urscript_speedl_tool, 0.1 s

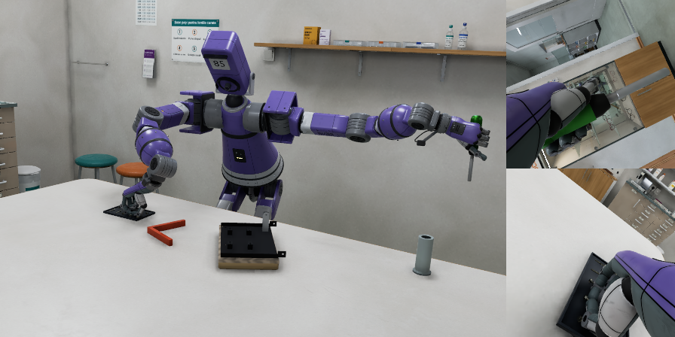R -382 567 1616, -5 100 1, -88 -5 47, 0, tips 18 41 105, 20 54 106, 7 45 63, -11 43 56. L 751 252 1568, 90 27 35, -35 -3 94, 0, tips 63 -97 78, 21 -37 80, 5 -32 71, -10 -30 68. Base. Camera 1324, 1 23 97, 100 -4 0

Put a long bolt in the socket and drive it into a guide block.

speedl(in_tool([0.001, 0.000, -0.009, 0.00, 0.00, 0.00]), a=5) # right
rq_move(255) # right
set_thumb([-0.001, -0.011, 0.006]) # right
set_index([0.000, 0.000, 0.000]) # right
set_middle([0.000, 0.000, 0.000]) # right
set_ring([0.000, 0.000, 0.000]) # right
speedl(in_tool([0.000, 0.000, 0.000, 0.00, 0.00, 0.00]), a=5) # left
rq_move(255) # left
set_thumb([0.000, 0.000, 0.000]) # left
set_index([0.000, 0.000, 0.000]) # left
set_middle([0.000, 0.000, 0.000]) # left
set_ring([0.000, 0.000, 0.000]) # left
set_base([0.000, 0.000, 0.00])
